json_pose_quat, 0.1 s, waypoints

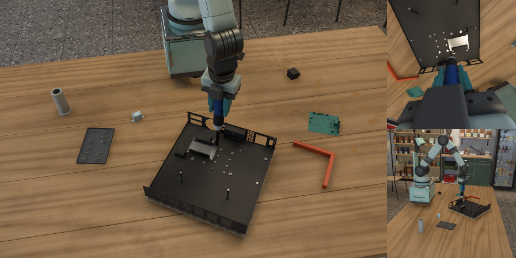R 408 -6 199, -1 0 -100, -54 -84 1, 32. Camera 1050 -164 892, -64 8 -76, 15 99 -2
{"arm": {"position": [0.408, -0.006, 0.199], "rotation": [0.002, 0.960, -0.279, -0.004], "gripper": 0.032}}

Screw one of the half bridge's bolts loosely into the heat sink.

{"arm": {"position": [0.406, -0.005, 0.198], "rotation": [0.002, 0.962, -0.275, -0.005], "gripper": 0.000}}
